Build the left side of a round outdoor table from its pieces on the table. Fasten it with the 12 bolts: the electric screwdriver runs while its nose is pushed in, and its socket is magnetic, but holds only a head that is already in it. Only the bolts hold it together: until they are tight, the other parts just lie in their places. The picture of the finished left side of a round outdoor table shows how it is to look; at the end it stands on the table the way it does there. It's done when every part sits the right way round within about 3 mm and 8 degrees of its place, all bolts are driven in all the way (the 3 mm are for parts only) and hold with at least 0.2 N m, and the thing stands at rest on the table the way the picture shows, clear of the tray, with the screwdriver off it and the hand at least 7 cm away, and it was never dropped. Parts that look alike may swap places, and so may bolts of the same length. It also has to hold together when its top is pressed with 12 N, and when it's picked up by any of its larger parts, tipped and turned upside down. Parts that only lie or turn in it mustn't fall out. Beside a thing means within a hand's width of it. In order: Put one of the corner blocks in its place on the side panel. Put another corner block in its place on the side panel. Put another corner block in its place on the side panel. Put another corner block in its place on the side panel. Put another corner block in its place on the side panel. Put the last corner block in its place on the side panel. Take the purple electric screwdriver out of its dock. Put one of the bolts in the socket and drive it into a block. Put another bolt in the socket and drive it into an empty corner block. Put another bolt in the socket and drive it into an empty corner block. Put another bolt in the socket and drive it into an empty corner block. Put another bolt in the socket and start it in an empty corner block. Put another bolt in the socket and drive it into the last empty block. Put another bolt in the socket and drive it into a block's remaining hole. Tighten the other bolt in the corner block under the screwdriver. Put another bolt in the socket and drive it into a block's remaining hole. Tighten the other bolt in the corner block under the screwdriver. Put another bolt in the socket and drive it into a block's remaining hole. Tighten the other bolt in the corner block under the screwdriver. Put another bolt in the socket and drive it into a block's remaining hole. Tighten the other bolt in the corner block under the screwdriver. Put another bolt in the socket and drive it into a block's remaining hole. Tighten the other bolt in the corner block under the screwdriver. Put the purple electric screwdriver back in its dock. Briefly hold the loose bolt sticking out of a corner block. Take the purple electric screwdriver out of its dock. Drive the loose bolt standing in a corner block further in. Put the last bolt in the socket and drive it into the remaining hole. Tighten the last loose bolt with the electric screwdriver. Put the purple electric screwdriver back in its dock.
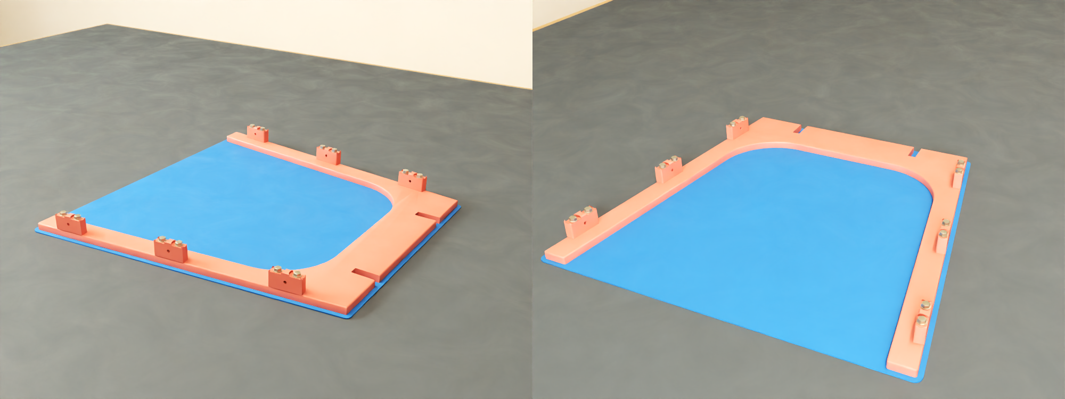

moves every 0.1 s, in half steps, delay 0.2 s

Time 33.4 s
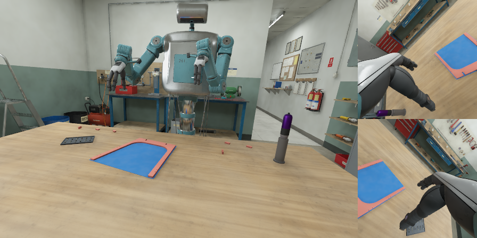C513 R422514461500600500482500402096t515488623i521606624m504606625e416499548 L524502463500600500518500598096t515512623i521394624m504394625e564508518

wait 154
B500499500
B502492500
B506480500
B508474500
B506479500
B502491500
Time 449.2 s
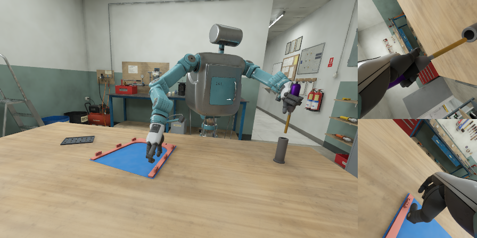C513 R481575387499600498475498403021t517522607i517572607m507543574e472512481 L630519410554540425583493556000t564404579i521465582m506469568e667505516

hold
hold
Lm499497492
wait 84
R500498500 L498494501
R500490500 L501474502
R500476500 L501454502501500502500
R500456500 L500442500
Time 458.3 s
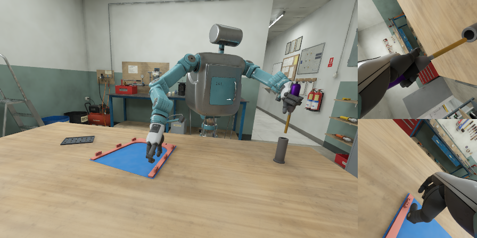C513 R481574387499600498475498403021t517522607i517572607m507543574e472512482 L630518411554540425583493556000t564404579i521465582m505470568e667504516

R499438498 L500444500
R499422498 L500462500
R503412501
R503414501
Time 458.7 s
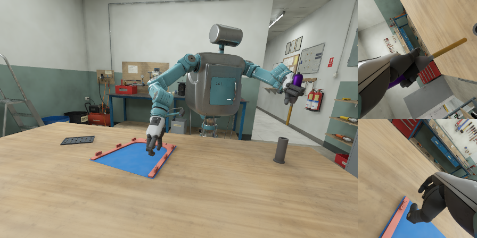C513 R481564386499600498475497403021t517522607i517572607m507543574e468507482 L630507410553540425583494556000t564404579i521465582m505470568e668498514

R500428500
R500450500
R498470501
R500484500
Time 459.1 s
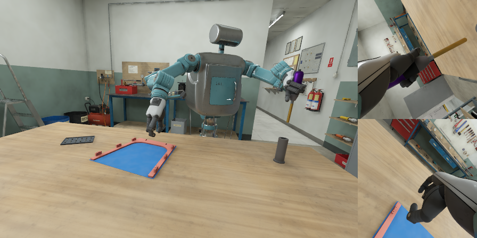C513 R481547386499600497475497403021t517522607i517572607m507543574e465502481 L630507410553540425583494556000t564404579i521465582m505470568e668498514

hold
hold
hold
hold
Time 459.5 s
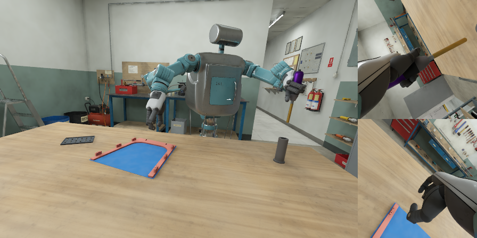C513 R481544387499600498475498403021t517522607i517572607m507543574e465501481 L630507410553540425583494556000t564404579i521465582m505470568e668498514

hold
B500499498
B501492487
L498498501 B502482470
R493504499 B503473456
B503471453
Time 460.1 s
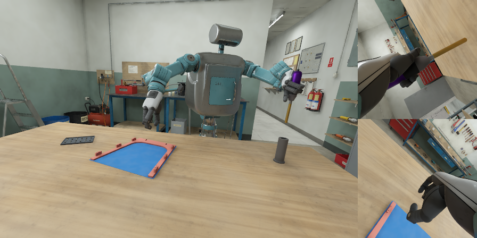C513 R471544389499600498471497404021t517522607i517572607m507543574e458501484 L621507406550540423585494552000t564404579i521465582m505470568e662498508

B503475460
B502486476
hold
B500501500
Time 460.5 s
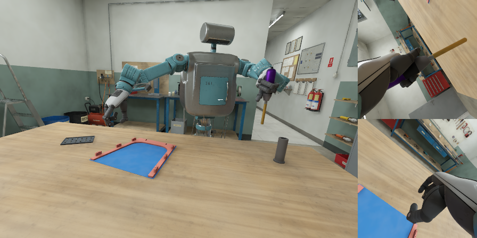C513 R439545397500600498459498409021t517522607i517572607m507543574e439501493 L590507396541540418591493542000t564404579i521465582m505470568e645498492

B500500499
B500497496
B500496494
B501495492
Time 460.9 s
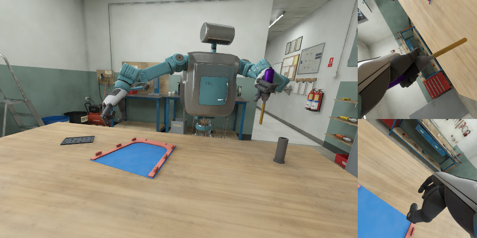C513 R439544397499600498459498409021t517522607i517572607m507543574e439501493 L590507396540540418591494541000t564404579i521465582m505470568e644498492

B501494491
B501494490
B501493489
B501492488
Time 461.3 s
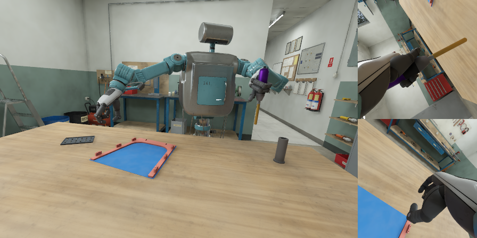C513 R432544400499600498456498410021t517522607i517572607m507543574e435501496 L583507394538540416592494539000t564404579i521465582m505470568e640498488

B501492487
B501492486
B501491485
B501490484
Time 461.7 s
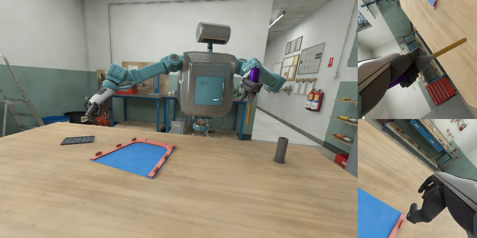C513 R422544404499600498453498412021t517522607i517572607m507543574e429501499 L572507392534540415594494535000t564404579i521465582m505470568e634498484

B501490484
B501490483
B501490483
B502490483
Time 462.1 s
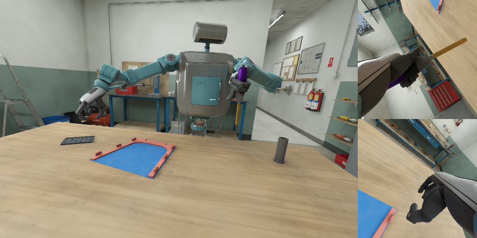C513 R410544409499600498448498414021t517522607i517572607m507543574e421501504 L559507390530540413595494530000t564404579i521465582m505470568e625498478

B502490483
B501490483
B501490484
B501490484
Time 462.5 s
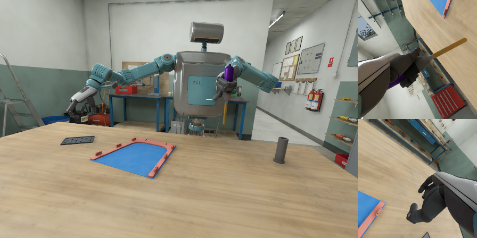C513 R398544416499600498444498417021t517522607i517572607m507543574e414501510 L546507388525540412597494525000t564404579i521465582m505470568e616498473

B501490484
Li500501492m500497492 B501491485
B501492486
B501492486
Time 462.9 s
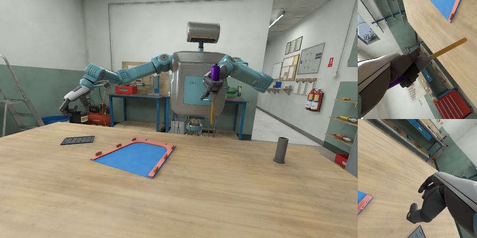C513 R386544422499600498440498420021t517522607i517572607m507543574e408501516 L533507388521540411598494520000t564404579i521465581m505470568e608498469

Lm500497492 B501492487
B501493489
B501494490
B501495491
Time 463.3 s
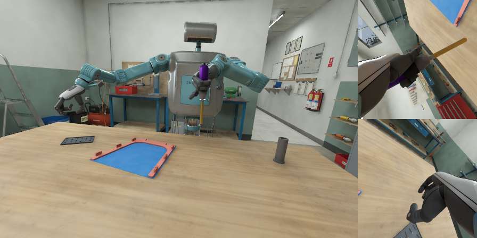C513 R378544428499600498437498423021t517522607i517572607m507543574e403501520 L523507387517540410598494516000t564404579i521465581m506470568e601498466

B501496493
B501496494
B500497495
hold
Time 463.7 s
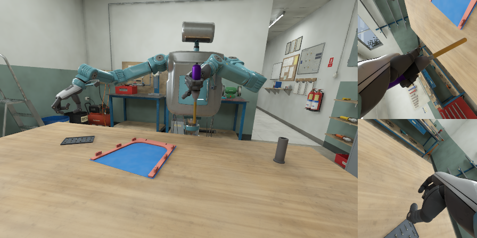C513 R373544431498600498435498424021t517522607i517572607m507543574e400501523 L517507387515540410599494514000t564404579i521465581m506470568e597498464

B500499499
hold
hold
hold
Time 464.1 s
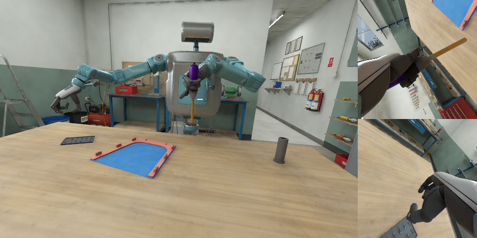C513 R372544432498600498434498425021t517522607i517572607m507543574e399501524 L516507387515540409599494513000t564404579i521465581m506470568e596498463

hold
hold
hold
hold
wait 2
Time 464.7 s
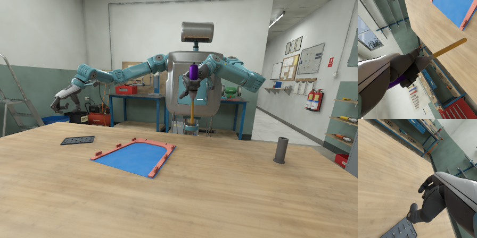C513 R372544432498600498434498425021t517522607i517572607m507543574e399501524 L516507387515540409599494513000t564404579i521465581m506470568e596498463

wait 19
B499497495
B495489482
Lm499497491 B491478465
B487470450
B484465441
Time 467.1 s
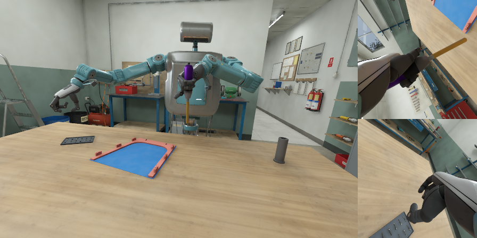C513 R361544443498600499430497428021t517522607i517572607m507543574e393501534 L503507390509540409600494508000t565404579i521465581m506470568e586498462

B482463438
B483464441
B486469449
B490477462
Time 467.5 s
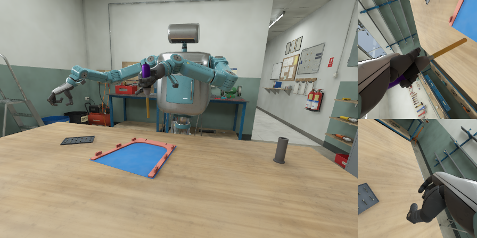C513 R327544487498600498418498443021t517522607i517572607m507543574e376501569 L456507408493540409599493489000t565404579i521465581m505470567e552498463

B495488479
hold
hold
hold
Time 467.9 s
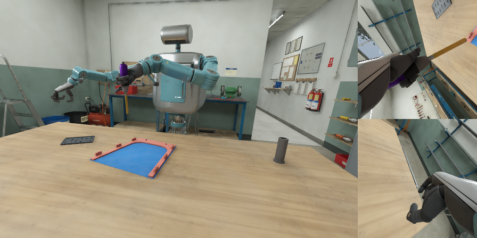C513 R316544506498600498414498449021t517522607i517572607m507543574e372501584 L439507418486540409598493482000t565404579i521465581m505470567e539498465

hold
hold
hold
hold
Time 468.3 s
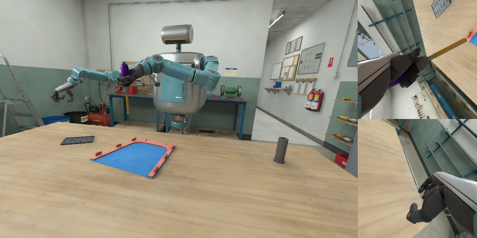C513 R317544505498600499414498449021t517522607i517572607m507543574e372501583 L440507417486540409598494482000t565404579i521465581m505470567e540498464

hold
hold
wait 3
R500508500e501514497 L500508500e498516501
R500524500e504536494 L500524500e495540502
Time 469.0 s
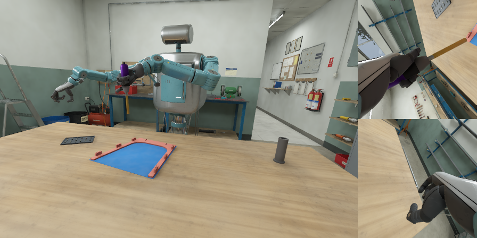C513 R317544505498600499414498449021t517522607i517572607m507543574e372501583 L440507417486540409598494482000t565404579i521466581m505470567e539498464

R502544499e504558494 L499542498502500499500e493562499
R499554498e502568495 L499550498e493572494
R500556500e498572496 L500556500e494578492
R500552500e497570497 L501552502e493576490
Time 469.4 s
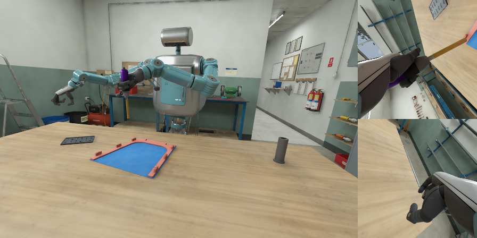C513 R317553505498600499414498449021t517522607i517572607m507543574e373512582 L440515417486540410598494481000t565404579i521466581m505470567e538510465

R500544500e497564497 L501542502e492568488
R500528500e495550498 L499526503e492554488
Re497532499
L501496502
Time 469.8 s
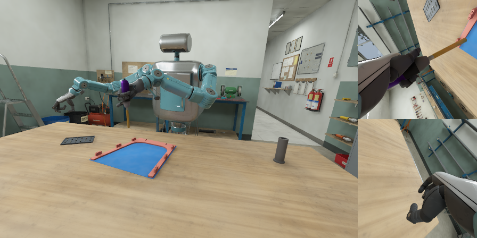C513 R317562505498600499414498449021t517522607i517572607m507543574e373525582 L440525417486540410598494482000t565404579i521466581m505470567e537524464

R501496502
L501500502
hold
hold
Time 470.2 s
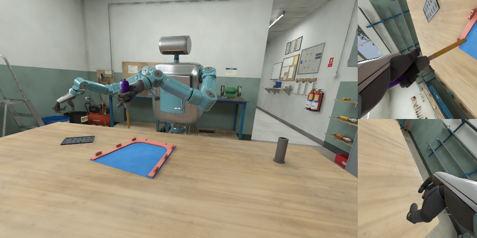C513 R317562505498600499414497449021t517522607i517572607m507543574e373526582 L440524417486540409598494482000t565404579i521466581m505470567e537525463

hold
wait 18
R503500497t501505500i501495501
R511502491t501511500i501490501
R525506478500502500500t501511500i501488500
